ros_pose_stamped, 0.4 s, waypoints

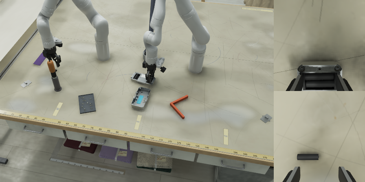R 275 -604 81, 0 0 -100, 38 93 0, 62. L 250 52 43, 0 0 -100, 98 -20 0, 54. Camera 1592 259 1328, -68 -15 -72, -21 98 -1
right_pose: {position: {x: 0.2751, y: -0.6040, z: 0.0812}, orientation: {x: -0.193, y: -0.981, z: 0.000, w: 0.000}}
right_gripper: {position: 0.0620}
left_pose: {position: {x: 0.2503, y: 0.0518, z: 0.0430}, orientation: {x: 0.776, y: 0.631, z: 0.001, w: 0.001}}
left_gripper: {position: 0.0540}

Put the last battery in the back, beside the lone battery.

right_pose: {position: {x: 0.2741, y: -0.6080, z: 0.0762}, orientation: {x: -0.194, y: -0.981, z: 0.000, w: 0.000}}
left_pose: {position: {x: 0.2505, y: 0.0518, z: 0.0430}, orientation: {x: 0.776, y: 0.631, z: 0.001, w: 0.001}}
